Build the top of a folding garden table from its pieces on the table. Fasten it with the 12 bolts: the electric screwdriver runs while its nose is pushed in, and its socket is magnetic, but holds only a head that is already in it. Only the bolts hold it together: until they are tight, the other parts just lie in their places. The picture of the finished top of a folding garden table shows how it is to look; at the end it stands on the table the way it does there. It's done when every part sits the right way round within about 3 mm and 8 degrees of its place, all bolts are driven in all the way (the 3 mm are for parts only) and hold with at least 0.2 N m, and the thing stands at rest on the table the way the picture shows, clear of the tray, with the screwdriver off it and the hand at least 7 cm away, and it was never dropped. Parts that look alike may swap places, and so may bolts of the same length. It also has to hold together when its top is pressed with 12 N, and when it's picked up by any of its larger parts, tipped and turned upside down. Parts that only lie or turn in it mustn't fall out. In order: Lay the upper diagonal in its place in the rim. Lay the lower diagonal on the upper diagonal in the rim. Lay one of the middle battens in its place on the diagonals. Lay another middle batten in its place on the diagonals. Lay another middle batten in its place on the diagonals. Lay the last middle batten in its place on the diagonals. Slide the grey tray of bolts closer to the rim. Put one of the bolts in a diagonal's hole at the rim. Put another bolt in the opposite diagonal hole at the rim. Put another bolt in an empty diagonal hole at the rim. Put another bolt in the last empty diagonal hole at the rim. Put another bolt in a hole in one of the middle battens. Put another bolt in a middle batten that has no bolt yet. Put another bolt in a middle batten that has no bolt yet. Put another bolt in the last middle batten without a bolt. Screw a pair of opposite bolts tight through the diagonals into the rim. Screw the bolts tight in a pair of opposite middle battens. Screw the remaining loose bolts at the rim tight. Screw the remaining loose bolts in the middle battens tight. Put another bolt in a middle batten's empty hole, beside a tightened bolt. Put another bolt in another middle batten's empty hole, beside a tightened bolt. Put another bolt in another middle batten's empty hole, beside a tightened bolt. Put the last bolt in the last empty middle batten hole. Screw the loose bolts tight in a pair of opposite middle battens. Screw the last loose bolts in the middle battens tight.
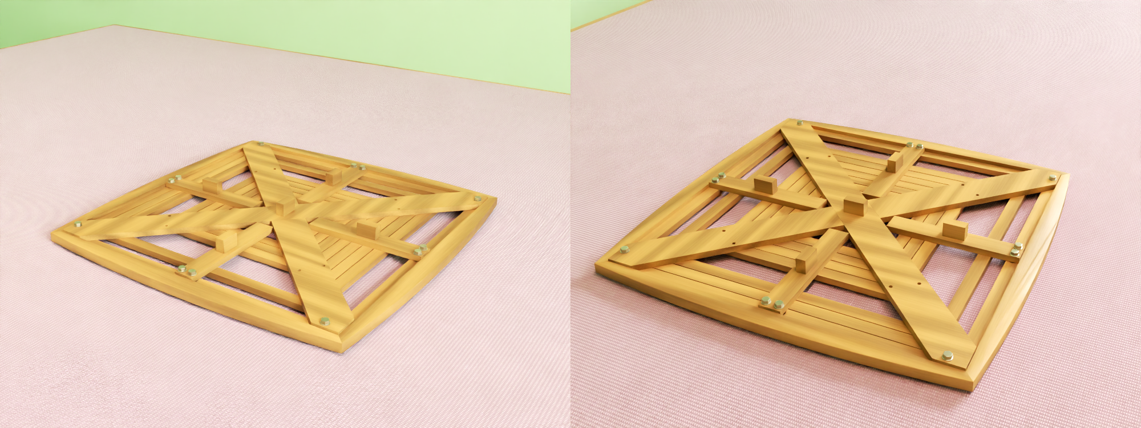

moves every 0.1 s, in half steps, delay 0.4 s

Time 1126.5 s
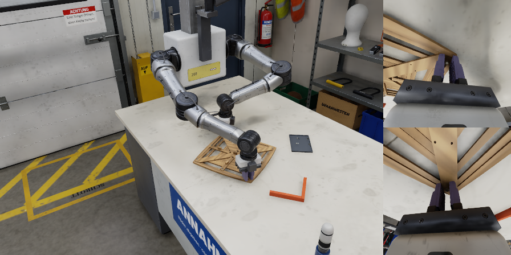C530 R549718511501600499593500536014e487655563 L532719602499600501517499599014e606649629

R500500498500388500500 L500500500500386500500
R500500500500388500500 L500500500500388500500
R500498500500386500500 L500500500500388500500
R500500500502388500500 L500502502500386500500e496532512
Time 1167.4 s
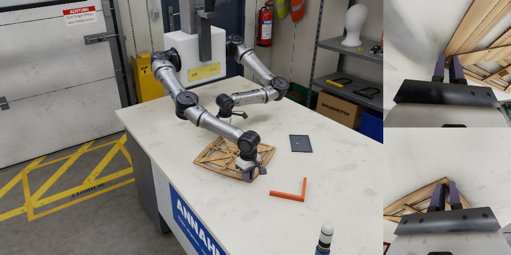C530 R547718512499600501418500443014e487654563 L533719603501600499479499402014e605674639

hold
hold
hold
hold
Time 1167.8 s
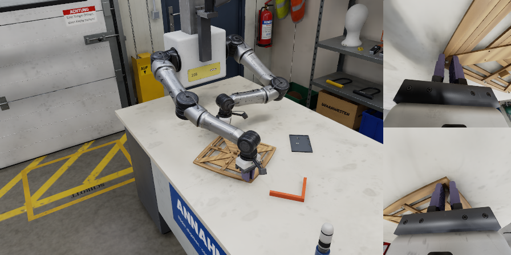C530 R547718512499600501418500443014e487654563 L533719603501600499479499402014e605674639

hold
hold
hold
hold
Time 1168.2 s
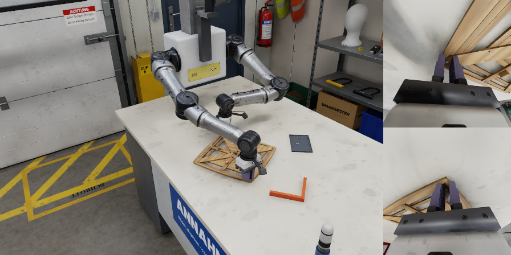C530 R547718512499600501418500443014e487654563 L533719603501600499479499402014e605674639

hold
hold
hold
hold
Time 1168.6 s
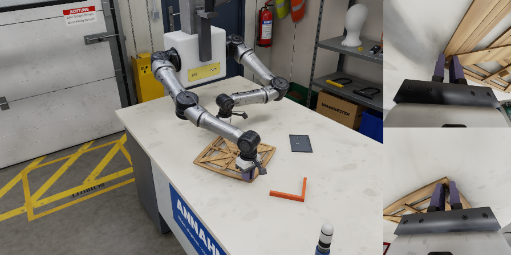C530 R547718512499600501418500443014e487654563 L533719603501600499479499402014e605674639

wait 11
R500500500500524500500 L500502500500480500500
R500500500500562500492 L500502500498446500486
R500500500500562500500 L500502500500446500500
R500500500500530500500 L500500500500474500500
hold
hold
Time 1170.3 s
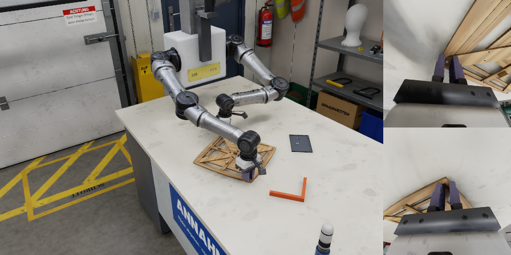C530 R547718512499600501414500449014e487654563 L533719603501600499485499401014e605675639

hold
hold
hold
hold
